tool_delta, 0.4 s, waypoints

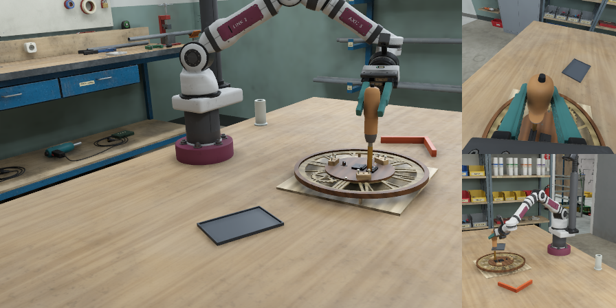R 292 245 990, -40 48 -78, -89 0 46, 34. Camera 428, -2 31 95, 100 6 0

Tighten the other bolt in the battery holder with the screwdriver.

R496501502500500500466
